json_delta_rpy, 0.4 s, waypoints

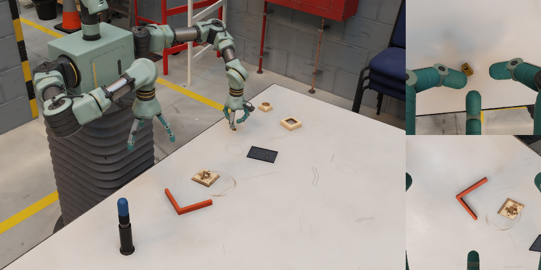R 431 -136 281, 0 0 -100, 0 100 0, 142, tips 0 -82 147, 71 41 147, -71 41 147. L 400 421 41, 0 0 -100, 37 -93 0, 25, tips 0 28 139, 14 -8 130, -14 -8 130. Base. Camera 1406 -1093 1204, -51 65 -56, 78 62 2

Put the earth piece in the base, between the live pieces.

{"right": {"position": {"x": 0.1, "y": 0.0, "z": 0.0}}, "left": {"position": {"x": -1.4, "y": -0.6, "z": -14.6}, "rotation": {"roll": -0.1, "pitch": 0.0, "yaw": 3.9}, "grip": 0.19, "thumb": {"thumb_x": 0.0, "thumb_y": -7.0, "thumb_z": -6.1}, "index": {"index_x": 4.0, "index_y": -2.0, "index_z": 2.0}, "middle": {"middle_x": -4.0, "middle_y": -2.0, "middle_z": 2.0}}, "base": {"forward": 0.0, "left": 0.1, "turn_left": 0.0}}
